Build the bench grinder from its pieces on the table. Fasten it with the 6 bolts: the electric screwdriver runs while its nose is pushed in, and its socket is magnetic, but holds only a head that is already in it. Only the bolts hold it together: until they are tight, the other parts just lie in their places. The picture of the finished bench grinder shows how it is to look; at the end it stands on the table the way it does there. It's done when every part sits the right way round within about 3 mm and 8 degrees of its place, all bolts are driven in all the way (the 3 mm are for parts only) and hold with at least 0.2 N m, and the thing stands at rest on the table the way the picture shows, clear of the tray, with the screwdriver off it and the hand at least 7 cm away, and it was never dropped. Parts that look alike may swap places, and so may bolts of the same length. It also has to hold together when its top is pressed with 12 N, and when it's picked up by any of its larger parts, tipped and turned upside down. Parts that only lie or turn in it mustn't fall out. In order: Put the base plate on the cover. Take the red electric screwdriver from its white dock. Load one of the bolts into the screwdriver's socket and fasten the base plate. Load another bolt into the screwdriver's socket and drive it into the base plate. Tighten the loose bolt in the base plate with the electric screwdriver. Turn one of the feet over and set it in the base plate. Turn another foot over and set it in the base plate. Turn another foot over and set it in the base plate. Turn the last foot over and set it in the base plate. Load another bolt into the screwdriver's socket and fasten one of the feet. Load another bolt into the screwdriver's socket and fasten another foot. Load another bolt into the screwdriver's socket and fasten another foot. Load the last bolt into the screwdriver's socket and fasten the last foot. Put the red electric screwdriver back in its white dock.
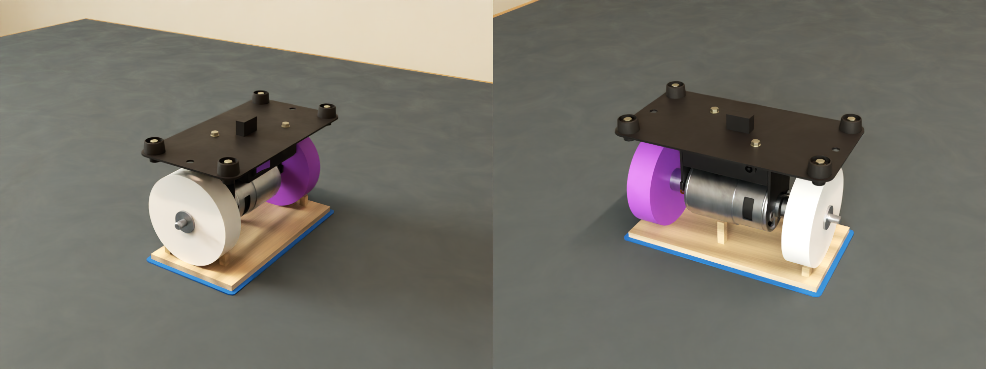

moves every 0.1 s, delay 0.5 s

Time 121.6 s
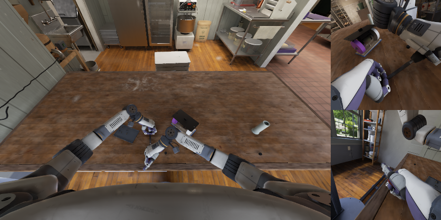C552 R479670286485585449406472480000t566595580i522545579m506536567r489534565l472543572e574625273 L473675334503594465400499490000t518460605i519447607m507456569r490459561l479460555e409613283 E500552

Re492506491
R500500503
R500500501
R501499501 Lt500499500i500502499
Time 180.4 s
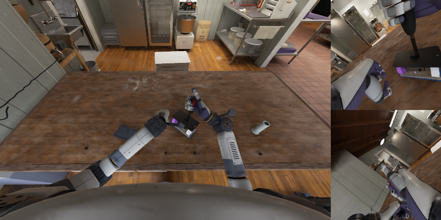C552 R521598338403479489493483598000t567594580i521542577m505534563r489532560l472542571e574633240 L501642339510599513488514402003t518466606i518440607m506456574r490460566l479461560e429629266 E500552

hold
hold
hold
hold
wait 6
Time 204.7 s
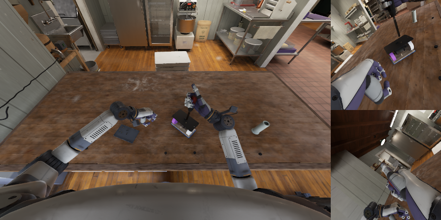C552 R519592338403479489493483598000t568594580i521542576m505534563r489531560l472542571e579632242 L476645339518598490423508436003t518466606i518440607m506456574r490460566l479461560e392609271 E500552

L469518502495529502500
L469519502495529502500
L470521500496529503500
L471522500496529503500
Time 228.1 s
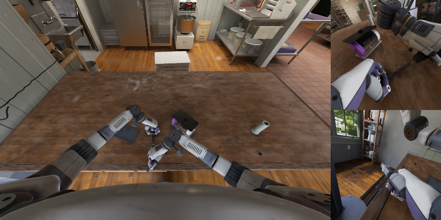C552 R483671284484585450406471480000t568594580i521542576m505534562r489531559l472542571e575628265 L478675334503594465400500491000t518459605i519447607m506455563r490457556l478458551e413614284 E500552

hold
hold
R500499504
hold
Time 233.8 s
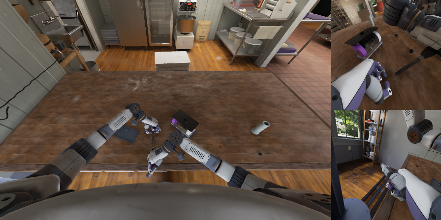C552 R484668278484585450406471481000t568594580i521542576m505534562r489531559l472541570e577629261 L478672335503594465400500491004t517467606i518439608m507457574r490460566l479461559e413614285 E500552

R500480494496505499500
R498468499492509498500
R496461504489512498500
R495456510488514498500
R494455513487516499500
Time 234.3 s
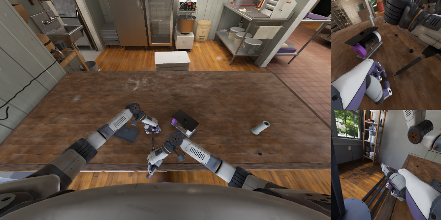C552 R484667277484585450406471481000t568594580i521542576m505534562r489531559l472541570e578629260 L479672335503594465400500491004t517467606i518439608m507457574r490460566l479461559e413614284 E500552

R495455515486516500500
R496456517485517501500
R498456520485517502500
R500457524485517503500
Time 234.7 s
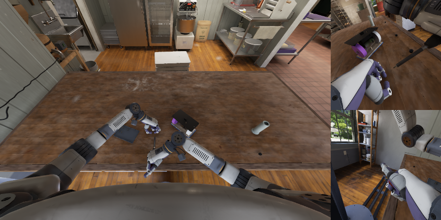C552 R483655276480579443404473496000t568594580i521542576m505534562r489531559l472541570e580629258 L478672335503594465400500491004t517467606i518439608m507457574r490460566l479461559e413614285 E500552

R501459526485517504500 L501499500500499500500
R502462528486517505500 L501497501501498500500
R504464530487516506500 L503492503502493499500
R507467533488516506500 L505486506503487499500i500501499
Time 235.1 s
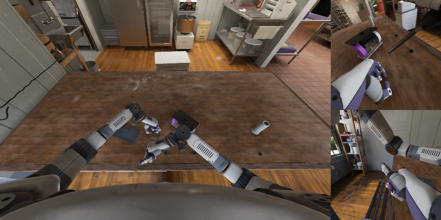C552 R481637282466567434406474522000t568594580i521542576m505534562r489531559l472541570e581628259 L478672335503594465400500491004t517467606i518439608m507457574r490460566l479461559e413614285 E500552

R510470535488515507500 L508480509504480499500t500499500
R512473536489515507500i500500497 L510476511505474500500i500501500
R513476539490514507500 L512474512507471500500
R514478541491514508500 L513474512507470500500t500501500
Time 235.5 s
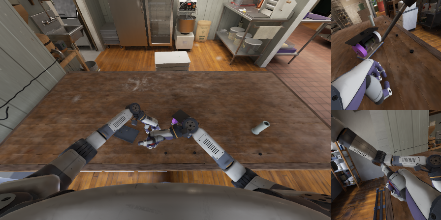C552 R480622292448552432415476547000t568594580i521542576m505534562r489531559l472541570e581628259 L479672335504594466401500489004t517467606i518439608m507457574r490460566l479461559e412614284 E500552

R515481542491514508500 L514474512507470500500t500500501
R517483540492514509500e493502501 L514476512507470501500
R519483540493514509500 L516478512506470502500t500499500
R521483540493513509500 L517479512506470502500
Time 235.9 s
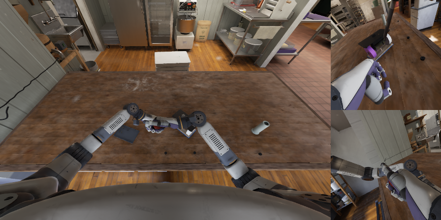C552 R483611304433537436427478564000t567594580i521542576m505534562r489531559l472541570e581628259 L482665339512595472406502467003t517466606i518440607m507457574r490460566l479461559e408615280 E500552

R523485540493513509500 L516480512506469503500
R526488538494513510500 L515483512506470504500
R528490536495514511500 L515484513505471505500
R530491536495515511500 L514486512504472505500
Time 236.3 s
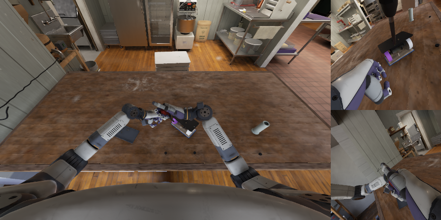C552 R489602322417520448444480581000t567594580i521542576m505534562r489531559l472541570e579628260 L488654345520598490429507430003t518466607i518440608m507457574r490460566l479461559e407618273 E500552

R532492533495515511500r500501497 L512489509503478504500e533506506
R535495530495515512500 L509494506502484503500e518499510
R531499523497513511500 L505497503502492503500
R524504517498510509500
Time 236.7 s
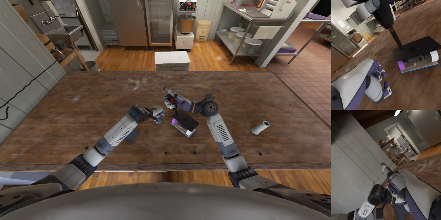C552 R497596335409506460459482590000t567594580i521542576m505534562r489531559l472541570e578628261 L493647349518598503457511410002t517466606i518440608m507457574r490460566l479461559e415623271 E500552

R515506510499507505500
R507506505i501500497e502501496 L500500500500500500500
R502504502
R501502500500500500500
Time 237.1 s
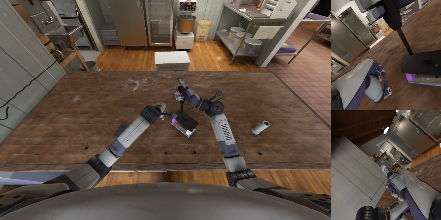C552 R509593349403489479480483597000t567594580i521542576m505534562r489531559l472541570e575629260 L497643354512599513486514402002t517466606i518440608m507457574r490460566l479461559e428626273 E500552

R500500500
hold
R499499500500500499500
hold
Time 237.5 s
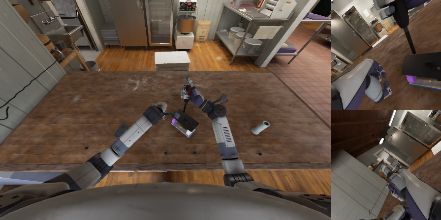C552 R516595355403480489492484598000t567594580i522542576m505534562r489531559l472541570e574631258 L498643354510599514488515402002t517466606i518440608m507457574r490460566l479461559e429626273 E500552

hold
hold
hold
hold
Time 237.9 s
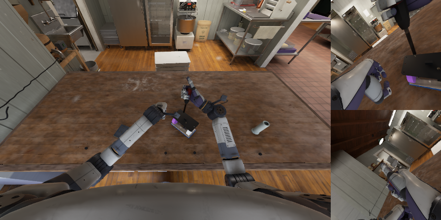C552 R516595355403480489492484598000t567594580i522542576m505534562r489531559l472541570e574631258 L498642354510599514488515402002t517466606i518440608m507457574r490460566l479461559e429625273 E500552

hold
hold
hold
hold
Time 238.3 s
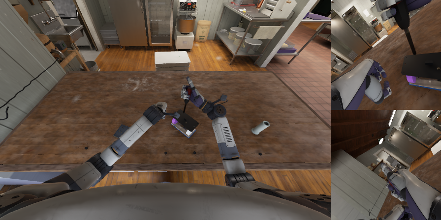C552 R516595355403480489492484598000t567594580i522542576m505534562r489531559l472541570e574631258 L498643354510599514488515402002t517466606i518440608m507457574r490460566l479461559e429625273 E500552

hold
hold
hold
hold
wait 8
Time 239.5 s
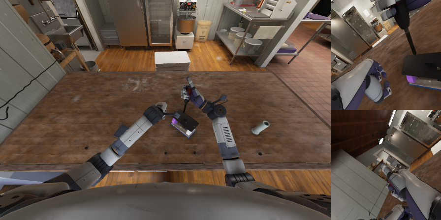C552 R516595355403480489492485598000t567594580i522542576m505534562r489531559l472541570e574631257 L498643354510599514488515402002t517466606i518440608m507457574r490460566l479461559e429626273 E500552

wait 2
R500500499 L501500502500502500500
R500502499 L502500506500505500500
R501505498 L504500512499511500500
R502507497 L507500519499519500500
R502508497 L509499526500525500500
R501507497501500500500 L510500529500529500500
R501505498 L511500531500531500500
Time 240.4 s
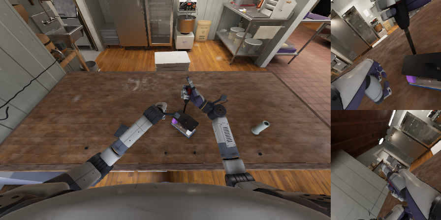C552 R516595355403480489492484598000t567594580i522542576m505534562r489531559l472541570e574631257 L498643354510599514487515402002t517466606i518440608m507457574r490460566l479461559e429625274 E500552

L512500532500532500500
L512499532500530499500
L512499530500529499500
L510499525500525499500
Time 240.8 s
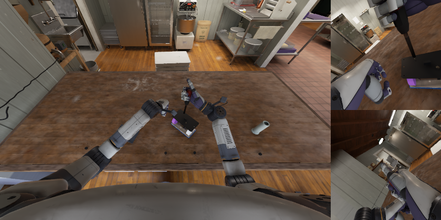C552 R517597354403480489492484598000t567594580i522542576m505533562r489531559l472541570e573631256 L501643361512599510466514407002t517466606i518440608m507457574r490460566l479461559e426621281 E500552

L507499518500518499500
L504499510500511499500
L502499505
hold
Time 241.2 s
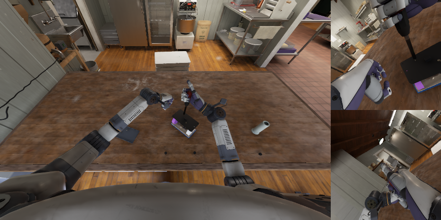C552 R517599353403480489492484598000t567594580i522542576m505533562r489531559l472541570e573631255 L506643374514599504429513431002t517466606i518440608m507457574r490460566l479461559e427607298 E500552

hold
hold
hold
hold
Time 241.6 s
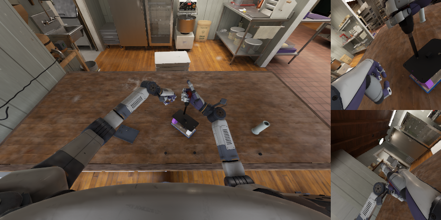C552 R517599353403480489492484598000t567594580i522542576m505533562r489531559l472541570e573631255 L508643380515599500415513448002t517466606i518440608m507457574r490460566l479461559e432602304 E500552

hold
hold
hold
hold
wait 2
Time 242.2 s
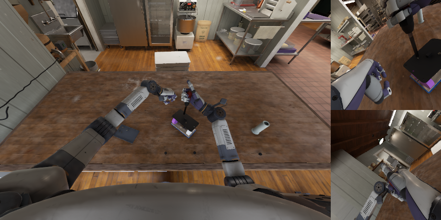C552 R517599353403480489492484598000t567594580i522542576m505533562r489531559l472541570e573631255 L508643380515599500415513449002t517466606i518440608m507457574r490460566l479461559e432602304 E500552

hold
hold
hold
hold
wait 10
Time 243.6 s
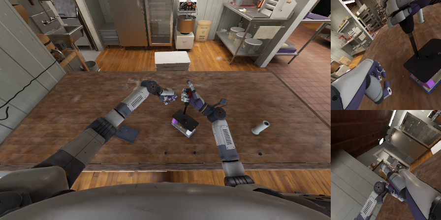C552 R517599353403480489492484598000t567594580i522542576m505533562r489531559l472541570e573631255 L508643380515599500415513449002t517466606i518440608m507457574r490460566l479461559e432602304 E500552

hold
hold
hold
hold
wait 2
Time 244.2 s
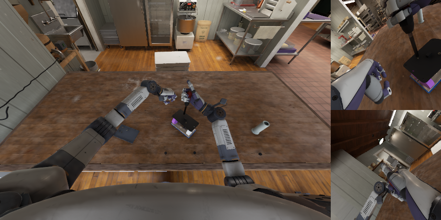C552 R517599353403480489492484598000t567594580i522542576m505533562r489531559l472541570e573631255 L508643380515599500415513449002t517466606i518440608m507457574r490460566l479461559e432602304 E500552

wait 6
R500500501
R500501502
R500502502
R500502500
R500502500e502500499
R499503499e505499499
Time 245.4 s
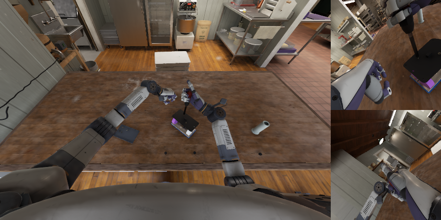C552 R517599353403480489492484598000t567594580i522542576m505533562r489531559l472541570e573631255 L508643380515599500415513449002t517466606i518440608m507457574r490460566l479461559e432602304 E500552

hold
R499502499
R499501499500500500500e504499499
R498502499e507499499
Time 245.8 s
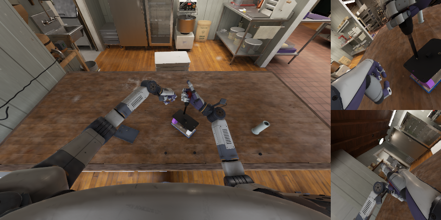C552 R517599354403480489492484598000t567594580i522542576m505533562r489531559l472541570e572631256 L508643380515599500415513449002t517466606i518440608m507457574r490460566l479461559e432602304 E500552

hold
hold
hold
hold
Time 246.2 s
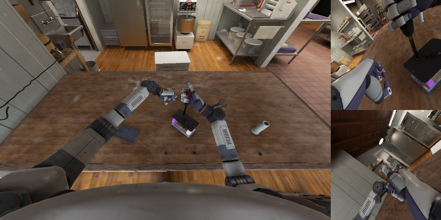C552 R517601354403480489492484598000t567594580i522542576m505533562r489531559l472541570e574631255 L508643380515599500415513449002t517466606i518440608m507457574r490460566l479461559e432602304 E500552

hold
hold
hold
hold
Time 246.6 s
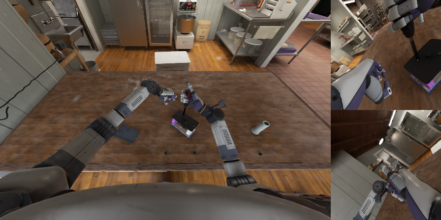C552 R516601354403479489492484598000t567594580i522542576m505533562r489531559l472541570e575631255 L508643380515599500415513449002t517466606i518440608m507457574r490460566l479461559e432602304 E500552

R500500500
R500501500
R500502500
R500502499
hold
R499502499
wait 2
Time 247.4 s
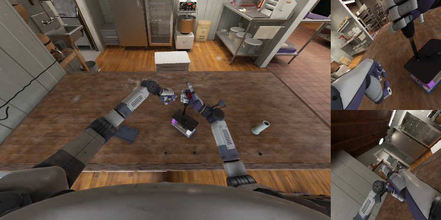C552 R516601354403479489492484598000t567594580i522542576m505533562r489531559l472541570e575631255 L508643380515599500415513449002t517466606i518440608m507457574r490460566l479461559e432602304 E500552

L500500500
hold
hold
Re493502498
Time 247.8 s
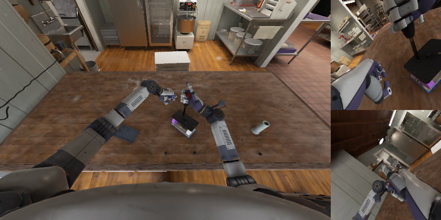C552 R516601354403480489492483598000t568594580i522542576m505533562r489531559l472541570e575631255 L508643380515599500415513449002t517466606i518440608m507457574r490460566l479461559e432602304 E500552

hold
hold
hold
hold
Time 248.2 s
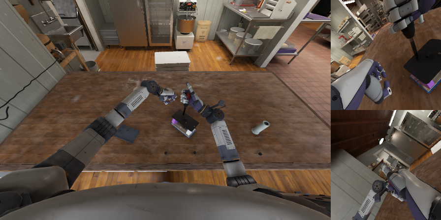C552 R516601353403480489492483598000t568594580i522542576m505533562r489531559l472541570e575631255 L508643380515599500415513449002t517466606i518440608m507457574r490460566l479461559e432602304 E500552

hold
hold
hold
hold
hold
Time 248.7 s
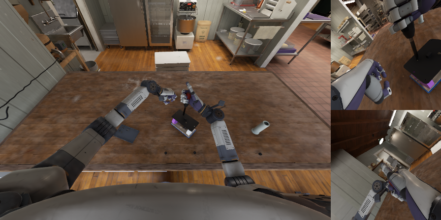C552 R516601354403480489492483598000t568594580i522542576m505533562r489531559l472541570e573631255 L508643380515599500415513449002t517466606i518440608m507457574r490460566l479461559e432602304 E500552

hold
hold
hold
hold
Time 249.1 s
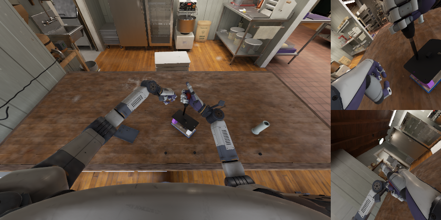C552 R516601354403480489492483598000t568594580i522542576m505533562r489531559l472541570e573631255 L508643380515599500415513449002t517466606i518440608m507457574r490460566l479461559e432602304 E500552

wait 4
R501501500
R502501500
R503501500
hold
R502501500
hold
hold
hold
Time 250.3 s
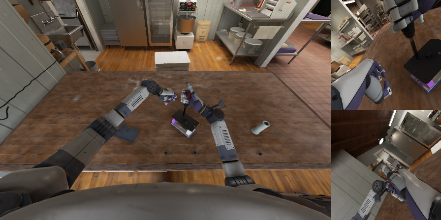C552 R516601353403480489492483598000t568594580i522542576m505533562r489531559l472541570e573631255 L508643380515599500415513449002t517466606i518440608m507457574r490460566l479461559e432602304 E500552

hold
hold
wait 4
Re491502498
hold
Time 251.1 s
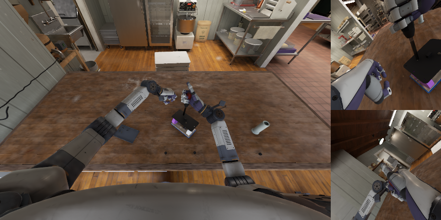C552 R517602353403480489492483598000t568594580i522541576m505533562r489531559l472541570e573631255 L508643380515599500415513449002t517466606i518440608m507457574r490460566l479461559e432602304 E500552

hold
hold
hold
hold
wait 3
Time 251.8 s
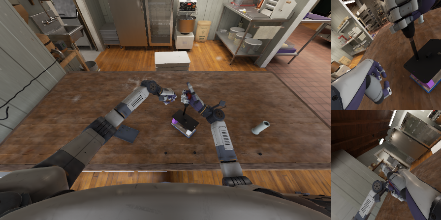C552 R517602353403480489492483598000t568594580i522541576m505533562r489531559l472541570e571632255 L508643380515599500415513449002t517466606i518440608m507457574r490460566l479461559e432602304 E500552

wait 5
R500501501
R499501501e507499500
R498501501
R498502501e510498500
R499503501
R499504500
R499504500
R499504500
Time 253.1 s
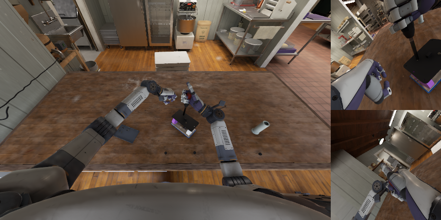C552 R517602354403480489492483598000t568594580i522542576m505533562r489531559l472541570e571632255 L508643380515599500415513449002t517466606i518440608m507457574r490460566l479461559e432602304 E500552

R499504501
Ri500500497
Rm500501496
hold
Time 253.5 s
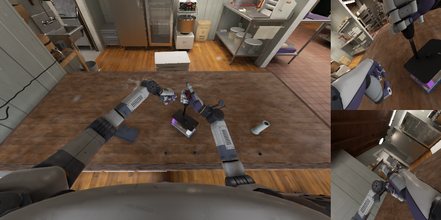C552 R516602354403480489492483598000t568594580i522542576m505533562r489531559l472541570e573631255 L508643380515599500415513449002t517466606i518440608m507457574r490460566l479461559e432602304 E500552

hold
hold
hold
R500503500499500501500
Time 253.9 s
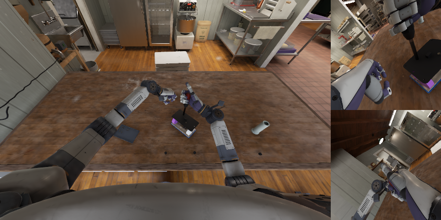C552 R516602354403481489492483598000t568594580i522541576m505533562r489531558l472541570e573631256 L508643380515599500415513449002t517466606i518440608m507457574r490460566l479461559e432602304 E500552

hold
hold
hold
hold
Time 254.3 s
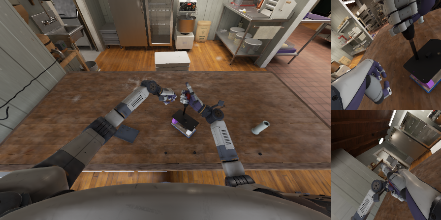C552 R516602354402481489492483598000t568594580i522541576m505533561r489531558l472541570e573631256 L508643380515599500415513449002t517466606i518440608m507457574r490460566l479461559e432602304 E500552

hold
hold
hold
hold
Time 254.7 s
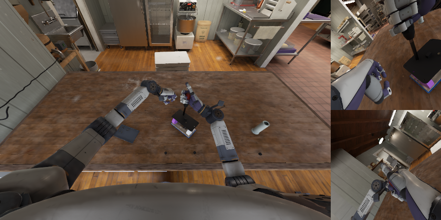C552 R516603354402481489492483598000t568594580i522541576m505533561r489531558l472541570e573631255 L508643380515599500415513449002t517466606i518440608m507457574r490460566l479461559e432602304 E500552

hold
R500503500
hold
R500504499
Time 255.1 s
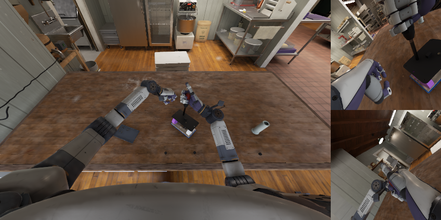C552 R516603354402481489492483598000t568594580i522541576m505533561r489531558l472541570e573631255 L508643380515599500415513449002t517466606i518440608m507457574r490460566l479461559e432602304 E500552

hold
R500503500
hold
R500503501
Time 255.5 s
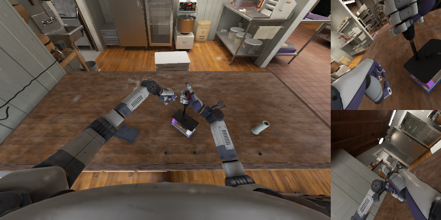C552 R516603354402481489492483598000t568594580i522541576m505533561r489531558l472541570e573631255 L508643380515599500415513449002t517466606i518440608m507457574r490460566l479461559e432602304 E500552

R500504500
hold
R500503500
hold
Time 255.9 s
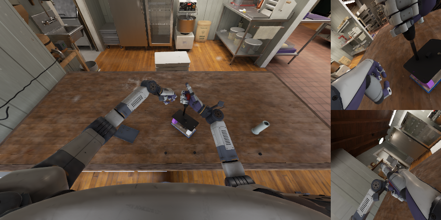C552 R516603354402481489492483598000t568594580i522541576m505533561r489531558l472541570e573631255 L508643380515599500415513449002t517466606i518440608m507457574r490460566l479461559e432602304 E500552

R500503500
R500504500
hold
hold
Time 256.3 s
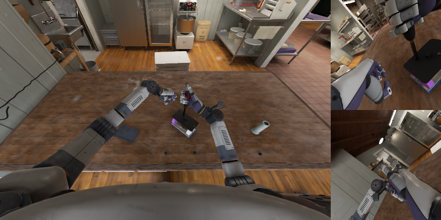C552 R516603354402481489492483598000t568594580i522541576m505533561r489531558l472541570e573631255 L508643380515599500415513449002t517466606i518440608m507457574r490460566l479461559e432602304 E500552

hold
hold
hold
R500504500
